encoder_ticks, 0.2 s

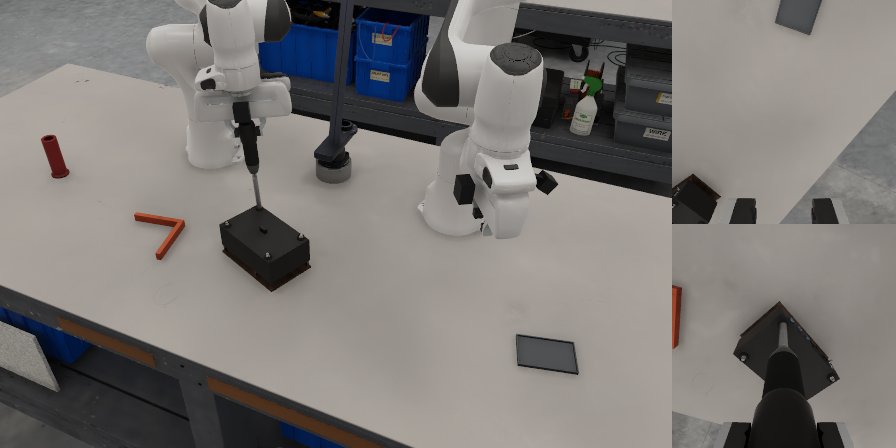R joints 27 -27 21 152 15 52 10, 319 -62 1051, 1 7 -100, -46 89 6, 37. L joints -3 -21 -13 141 -5 60 -71, 469 479 1091, 0 0 -100, 86 51 0, 32. Camera 1275 567 1697, -71 -31 -63, -41 91 1
2360,1740,2282,3773,2216,2640,2159,37,2018,1805,1904,3651,1988,2734,1242,32

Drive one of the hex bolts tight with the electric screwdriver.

2340,1822,2278,3697,2195,2702,2167,1,2018,1805,1904,3651,1988,2733,1242,32
